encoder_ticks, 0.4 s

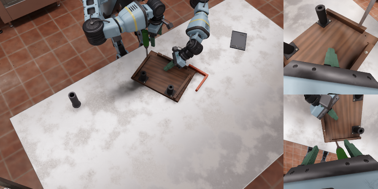R joints 121 32 -84 117 -90 93 -125, 439 -95 958, 8 3 -100, 49 -87 1, 84. L joints 99 7 -90 56 -59 59 -97, 543 -91 792, -24 -68 -69, -81 53 -25, 0. Torso joints 387. Base. Camera 1117 -696 1961, -39 29 -88, 59 81 1
3421,2414,1092,3374,1025,3107,621,84,3177,2128,1025,2686,1379,2719,948,0,387,0,0,2048

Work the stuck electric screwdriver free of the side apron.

3421,2414,1092,3369,1026,3107,616,84,3167,2115,1015,2664,1370,2716,943,0,386,0,0,2048
